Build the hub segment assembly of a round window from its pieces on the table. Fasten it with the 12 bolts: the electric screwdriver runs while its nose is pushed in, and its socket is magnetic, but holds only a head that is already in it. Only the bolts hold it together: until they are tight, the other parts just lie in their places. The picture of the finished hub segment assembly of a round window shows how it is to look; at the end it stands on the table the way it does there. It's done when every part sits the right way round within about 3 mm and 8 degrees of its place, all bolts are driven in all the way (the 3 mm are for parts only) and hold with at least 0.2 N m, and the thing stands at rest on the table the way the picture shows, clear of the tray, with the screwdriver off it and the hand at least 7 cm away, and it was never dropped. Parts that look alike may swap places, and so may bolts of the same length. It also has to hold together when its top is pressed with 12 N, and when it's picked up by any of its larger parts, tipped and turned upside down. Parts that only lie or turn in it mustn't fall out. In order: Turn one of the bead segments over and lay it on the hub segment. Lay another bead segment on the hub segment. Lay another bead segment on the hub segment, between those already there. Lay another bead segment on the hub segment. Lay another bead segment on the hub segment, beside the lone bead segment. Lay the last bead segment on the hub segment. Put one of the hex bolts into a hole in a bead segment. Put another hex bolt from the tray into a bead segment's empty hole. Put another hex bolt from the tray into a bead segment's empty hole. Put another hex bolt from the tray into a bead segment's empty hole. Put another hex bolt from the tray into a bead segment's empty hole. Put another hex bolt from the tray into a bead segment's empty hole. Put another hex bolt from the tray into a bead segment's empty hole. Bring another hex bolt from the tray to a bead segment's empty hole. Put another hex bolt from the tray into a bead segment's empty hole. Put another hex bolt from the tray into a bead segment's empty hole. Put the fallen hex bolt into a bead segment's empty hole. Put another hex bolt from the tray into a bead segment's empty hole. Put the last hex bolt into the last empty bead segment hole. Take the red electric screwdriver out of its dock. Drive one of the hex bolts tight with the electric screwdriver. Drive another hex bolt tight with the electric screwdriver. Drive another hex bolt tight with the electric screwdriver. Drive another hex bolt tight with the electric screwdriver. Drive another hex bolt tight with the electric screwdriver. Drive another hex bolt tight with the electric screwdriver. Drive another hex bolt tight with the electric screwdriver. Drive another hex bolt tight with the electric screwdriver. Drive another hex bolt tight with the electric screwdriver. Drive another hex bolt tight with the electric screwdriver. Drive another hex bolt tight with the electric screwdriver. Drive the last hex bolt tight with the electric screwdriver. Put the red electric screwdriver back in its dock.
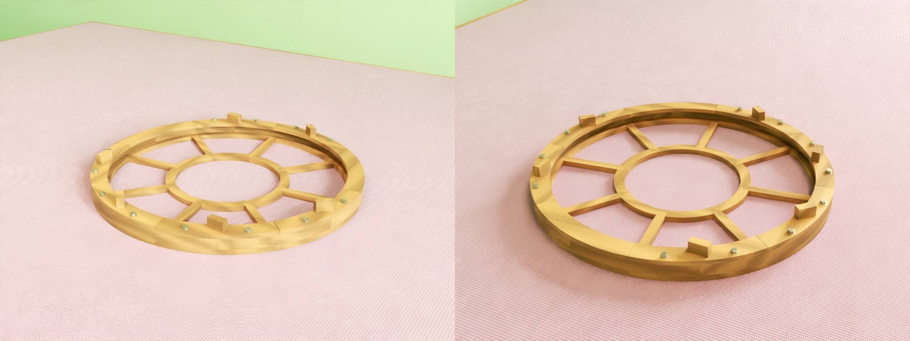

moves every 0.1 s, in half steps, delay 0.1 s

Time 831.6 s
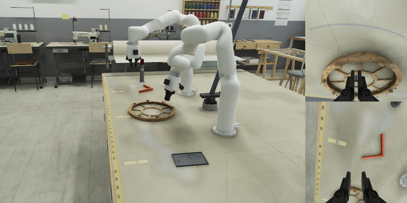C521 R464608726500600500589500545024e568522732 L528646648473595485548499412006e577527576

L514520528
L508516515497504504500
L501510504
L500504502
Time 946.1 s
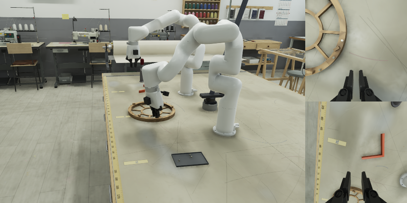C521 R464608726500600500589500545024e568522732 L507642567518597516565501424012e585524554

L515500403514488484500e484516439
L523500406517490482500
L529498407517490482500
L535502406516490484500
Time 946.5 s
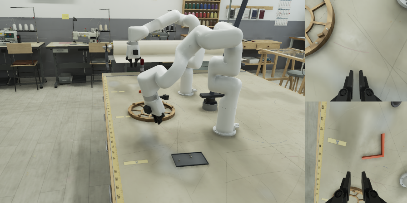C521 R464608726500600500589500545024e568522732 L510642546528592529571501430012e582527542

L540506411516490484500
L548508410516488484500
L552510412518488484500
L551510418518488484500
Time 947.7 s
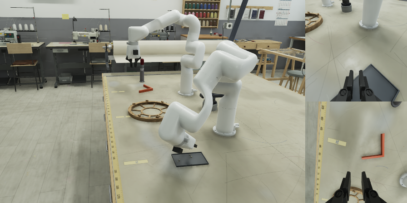C521 R464608726500600500589500545024e568522732 L544649498540560570587500450012e582547508

L507512495
L502508498
L498504502500500500500
hold
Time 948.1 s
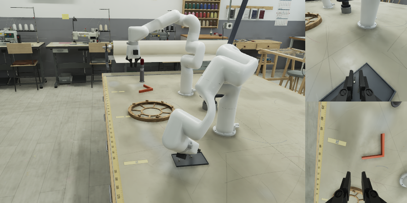C521 R464608726500600500589500545024e568522732 L546652496540557571587500451012e582550506

hold
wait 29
L500502500
L500504502
L498508502
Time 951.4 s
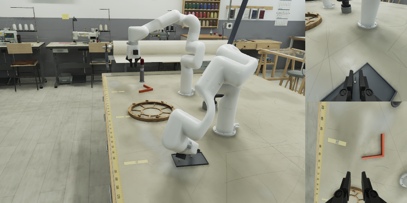C521 R464608726500600500589500545024e568522732 L546652496540557571587500451012e582550506

L497508504
L498510502
L498508502
L500508500
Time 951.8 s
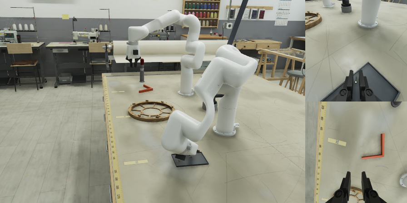C521 R464608726500600500589500545024e568522732 L545654497541557571587500451012e581551506

hold
L500504498
L500502498
L502504498
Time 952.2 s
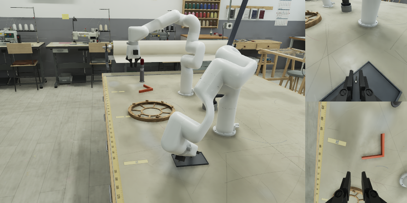C521 R464608726500600500589500545024e568522732 L545655497541557571587500451012e581552505

L504504499
hold
L502504498
L500504500
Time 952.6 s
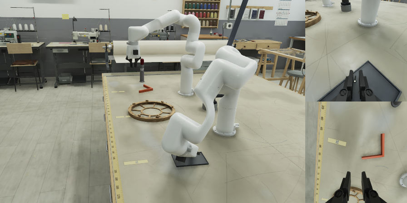C521 R464608726500600500589500545024e568522732 L546656496540557571587500451012e581552505

L500504500
L500504500
hold
L500500500
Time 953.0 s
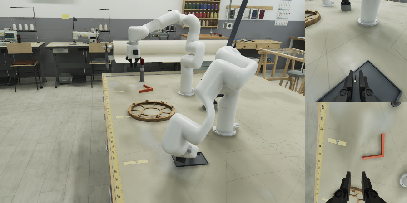C521 R464608726500600500589500545024e568522732 L546657496540557571587500451012e581552505

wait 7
L500502500500500500494
L500502500500500500494
L500502500500500500494
L500502500500500500493
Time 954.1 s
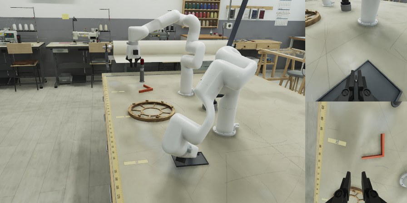C521 R464608726500600500589500545024e568522732 L546657496541557571587500451006e581552505

hold
hold
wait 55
L500500502
L498494502
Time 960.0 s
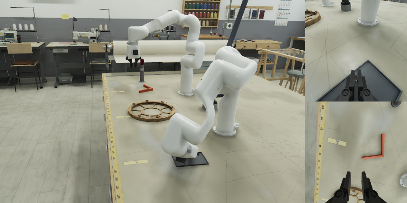C521 R464608726500600500589500545024e568522732 L546657496541557571587500451006e581553505

L494486503
L479476505498498502500
L460470511494496503500
L439470522487494506500
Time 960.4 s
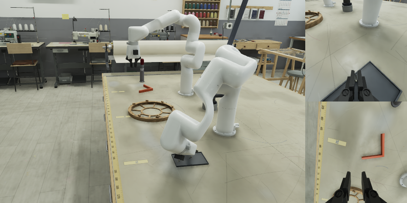C521 R464608726500600500589500545024e568522732 L543653497539558571588500452006e581551506

L424472528483492510500
L418480537481490509500
L413482545479490509500
L412484553479490509500
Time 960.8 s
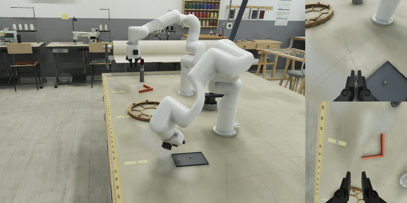C521 R464608726500600500589500545024e568522732 L527648504532569565590499457006e580545512

L416484553479490509500
L422490556481490509500
L425492563481490509500
L430494567481490508500
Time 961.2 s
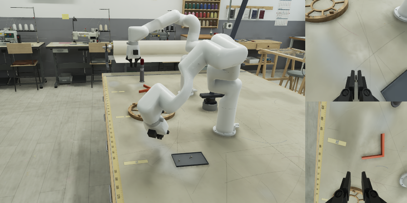C521 R464608726500600500589500545024e568522732 L509645516523580556593499463006e577540520

L430494573479492507500
L433496578479492507500
L437494578481492506500
L438494583481490506500
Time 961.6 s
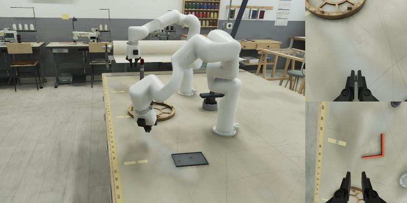C521 R464608726500600500589500545024e568522732 L494644531516588544595498470006e574536528

L446494588479492505500
L450494586481492506500
L455494583481492506500
L460494585481492506500
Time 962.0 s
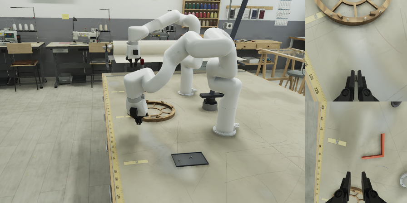C521 R464608726500600500589500545024e568522732 L483643550511594533597497476006e570534536

L463492594481494506500
L469496597481494504500
L471498599481492504500
L475500598483492504500
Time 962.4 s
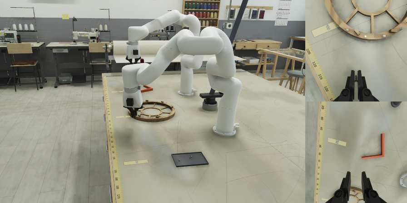C521 R464608726500600500589500545024e568522732 L475642570507598520598497482006e566533545

L477498598483492504500
L483498597481492504500
L490500602482494502500
L497502600482494502500
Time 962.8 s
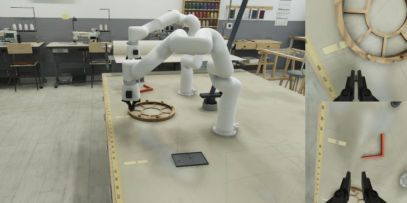C521 R464608726500600500589500545024e568522732 L471642591504600508599497488006e561535553

L499502599484492502500
L505502602484494502500
L507502600482494502500
L511504600482494502500
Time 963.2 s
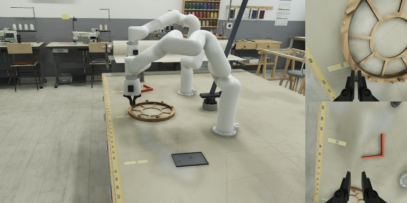C521 R464608726500600500589500545024e568522732 L471642612504600496600496493006e555539564

L513506597482494502500
L517506597482494500500
L521506602482494500500
L527510602482492500500
